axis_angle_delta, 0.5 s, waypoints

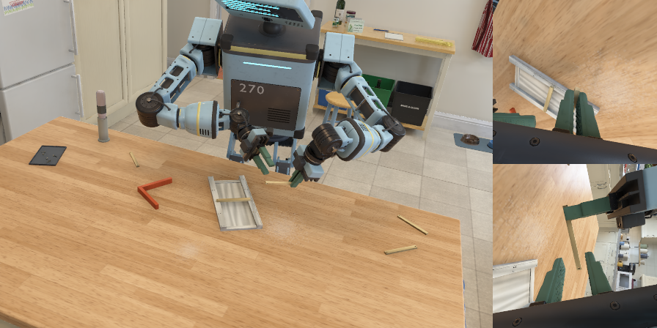R 457 59 929, 70 59 -40, 21 37 91, 30. L 474 149 897, -22 -36 -91, 82 43 -37, 6. Base. Camera 1777 118 1665, -87 -9 -48, -14 99 8

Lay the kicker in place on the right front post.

right position: 4.0 3.4 -2.4; rotation: 0.61 0.34 -0.71 0.7
left gripper: 0.0
base: 0.0 0.0 0.0
